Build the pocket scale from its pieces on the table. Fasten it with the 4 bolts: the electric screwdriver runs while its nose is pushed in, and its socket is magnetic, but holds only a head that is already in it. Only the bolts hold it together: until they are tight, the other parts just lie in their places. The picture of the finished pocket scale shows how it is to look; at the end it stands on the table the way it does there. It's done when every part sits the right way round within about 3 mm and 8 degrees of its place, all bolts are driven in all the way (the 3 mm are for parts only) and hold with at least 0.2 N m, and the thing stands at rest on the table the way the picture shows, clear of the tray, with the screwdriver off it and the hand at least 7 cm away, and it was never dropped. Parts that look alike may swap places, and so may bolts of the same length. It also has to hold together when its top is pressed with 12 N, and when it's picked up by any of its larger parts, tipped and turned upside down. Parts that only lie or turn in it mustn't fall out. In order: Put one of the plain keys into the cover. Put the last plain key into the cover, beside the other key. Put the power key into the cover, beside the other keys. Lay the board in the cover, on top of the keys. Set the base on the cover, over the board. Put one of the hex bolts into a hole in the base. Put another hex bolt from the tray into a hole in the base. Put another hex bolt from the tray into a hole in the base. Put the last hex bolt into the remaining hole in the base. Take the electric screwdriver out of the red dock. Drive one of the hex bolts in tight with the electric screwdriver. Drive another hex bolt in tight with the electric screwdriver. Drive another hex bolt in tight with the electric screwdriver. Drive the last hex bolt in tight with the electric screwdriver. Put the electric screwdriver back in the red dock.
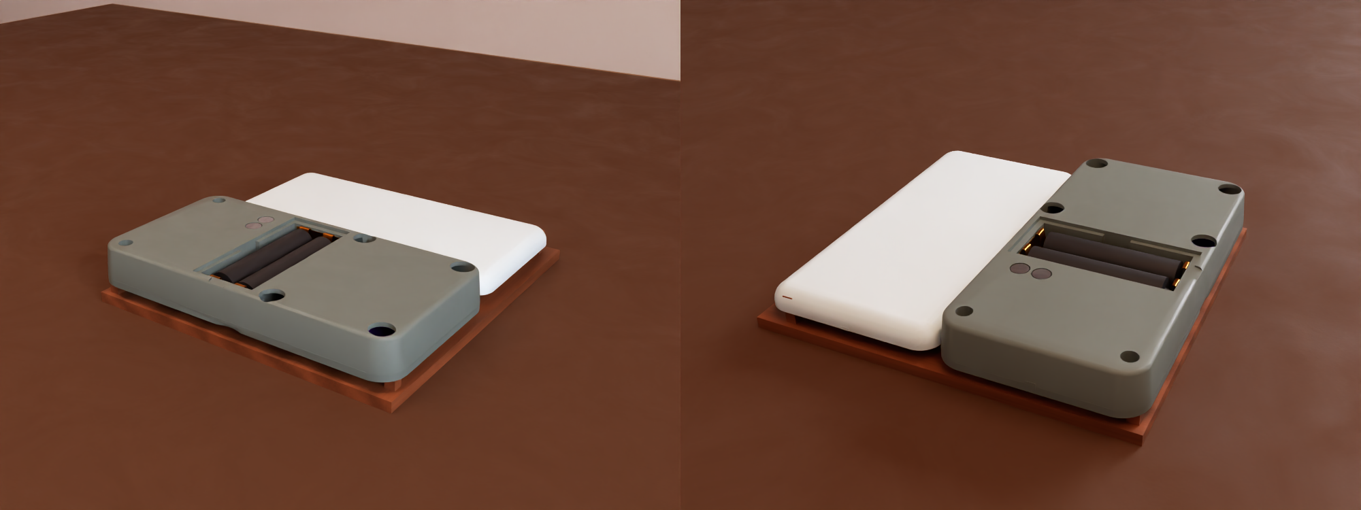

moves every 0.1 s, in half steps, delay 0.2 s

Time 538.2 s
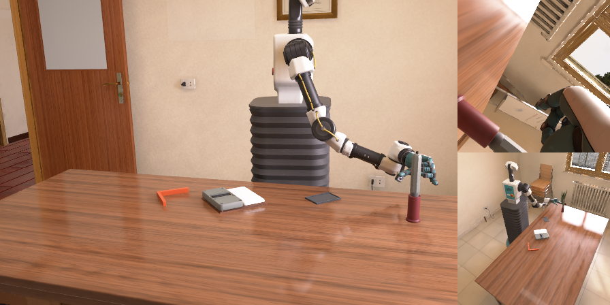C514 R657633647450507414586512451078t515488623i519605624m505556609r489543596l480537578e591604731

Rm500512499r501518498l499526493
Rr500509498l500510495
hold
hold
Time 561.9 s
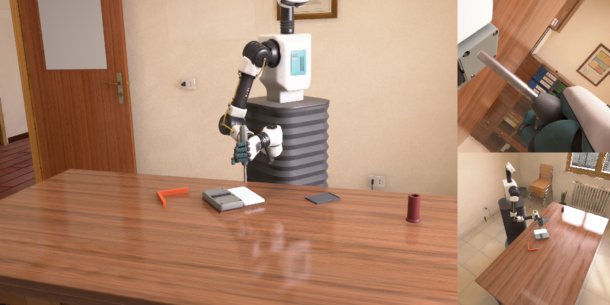C514 R492620691401512492510515402000t535563603i520537568m506536568r491533564l478531561e499607785

R488518484
R490514486
R491508489500500500500r499510488l500508487
R497502495
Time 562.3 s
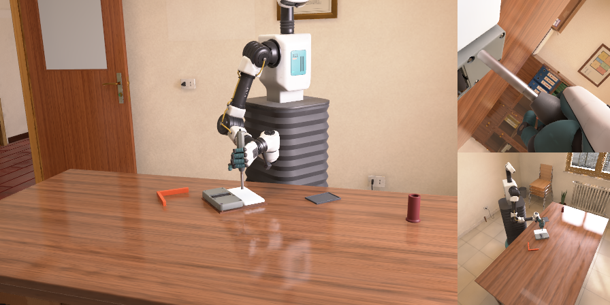C514 R489624688401512492509516402000t535563603i520537568m506536568r491533564l479531561e497606782

hold
Rr498510487
R502496500l499508487
hold
hold
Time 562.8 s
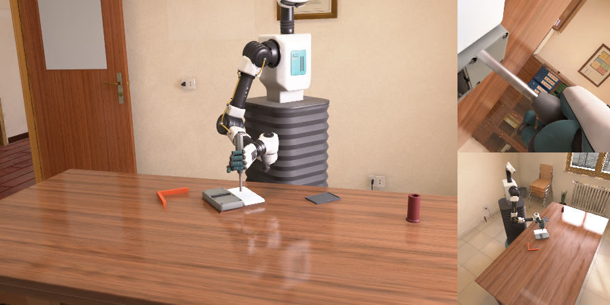C514 R488626686401512492509516402000t535563603i520537568m506536568r491533564l478531561e497606781

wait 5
Rm499509489l500508487
hold
hold
Rr499510488
hold
Ri500508492m500509489
hold
hold
hold
Rl501509487
hold
hold
hold
Rr500510487
Rl500508487
hold
Ri501508491
hold
Rr499510487
Rl499508487
hold
hold
hold
Rr498510487
hold
hold
R492498497l500508487
R483500494
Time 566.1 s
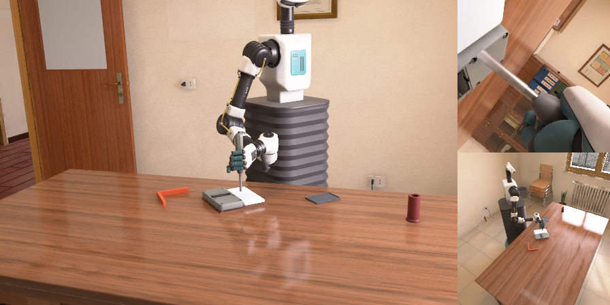C514 R488626686401512492509516402000t535563603i520537568m505536568r490533564l478531561e496606781

R479502493m500509489
R481502493
R486502496i500508491
R490500497
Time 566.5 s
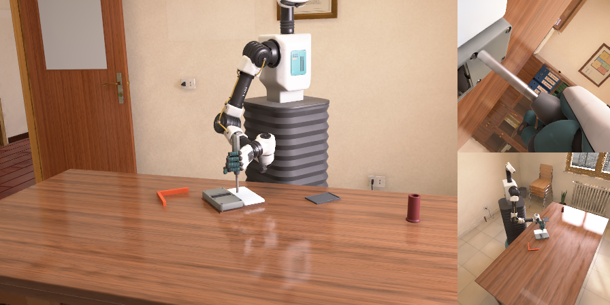C514 R484627685401512492509515402000t535563603i520537568m505536568r490533564l478531561e494605780

R494498497
R496498497r499510488
R498498500
hold
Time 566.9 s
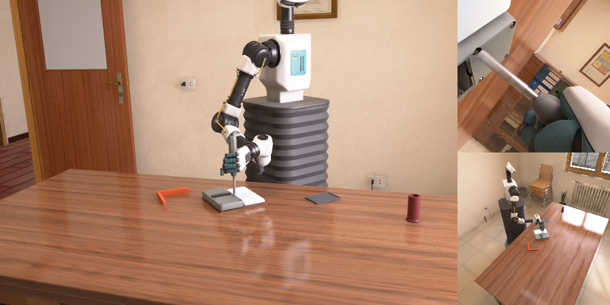C514 R482627684401512492509516402000t535563603i520537568m506536568r490533564l478531561e491603779

Rl501508487
hold
hold
hold
Ri501508491
hold
hold
Rr500510487l500508487
hold
hold
hold
hold
Rr499510488
hold
hold
hold
Rr498510487
hold
hold
Rl499508487
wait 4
Rl500508487
hold
hold
hold
R502500500r499510488
R502504500
R502506500
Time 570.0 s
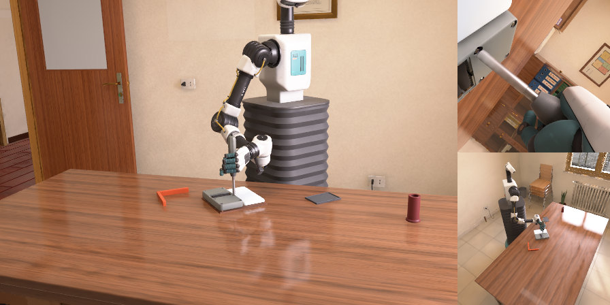C514 R481628684401512492509516402000t535563603i520537568m506536568r490533564l478531561e491603779

R502506500i500508491m499509489
R502506500l501508487
hold
R500504500
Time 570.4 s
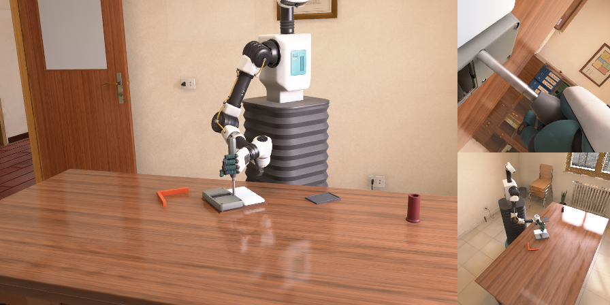C514 R481629684401512492510515402000t535563603i520537568m505536568r491533564l478531561e491603779

hold
R498504500m500509489
hold
R500502500
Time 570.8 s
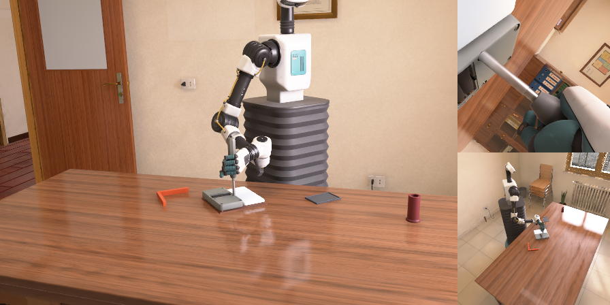C514 R481629684401513492510515402000t535563603i520537568m505536568r491533564l478531561e491603779

R500502500
R500504500r500510488l500508487
hold
hold
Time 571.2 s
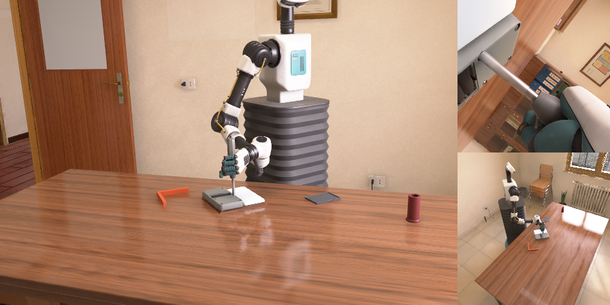C514 R481630684401513492510515402000t535563603i520537568m505536568r491533564l478531561e491603779

R504504501
Rm500509489
R504502501i501508491
R506502501
